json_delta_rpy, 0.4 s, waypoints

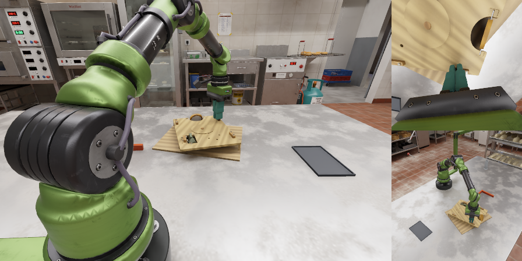R 505 -230 58, 0 0 -100, 88 48 0, 5. Camera -174 -122 314, 90 -2 -43, -3 -100 -1

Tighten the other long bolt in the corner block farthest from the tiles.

{"arm": {"position": {"x": 3.6, "y": -0.2, "z": -1.0}, "rotation": {"roll": -0.1, "pitch": -0.4, "yaw": -35.5}, "grip": 0.07}}
